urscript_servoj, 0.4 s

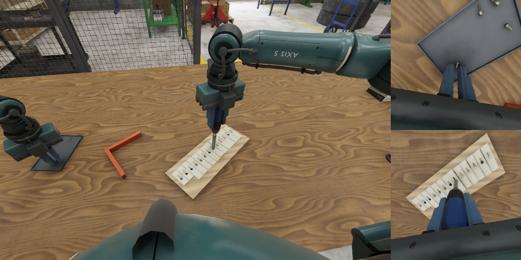R joints 97 37 -94 103 -85 89 -129, 450 -133 143, 0 0 -100, 25 -97 0, 28. L joints 81 61 -95 87 -94 77 60, 485 372 19, 0 0 -100, 54 -84 0, 9. Torso joints 309. Base. Camera 109 -14 478, 68 -12 -72, -17 -99 0
servoj([1.6873, 0.6398, -1.6335, 1.7892, -1.4753, 1.5592, -2.2505]) # right
rq_move(189) # right
servoj([1.4192, 1.0588, -1.6630, 1.5269, -1.6352, 1.3446, 1.0463]) # left
rq_move(235) # left
set_torso([0.309])
set_base([0.000, 0.000, 0.0000])

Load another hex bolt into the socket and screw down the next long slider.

servoj([1.6888, 0.6398, -1.6326, 1.7897, -1.4742, 1.5606, -2.2501]) # right
rq_move(255) # right
servoj([1.4112, 1.0549, -1.6648, 1.5244, -1.6390, 1.3358, 1.0487]) # left
rq_move(233) # left
set_base([0.000, 0.000, 0.0001])
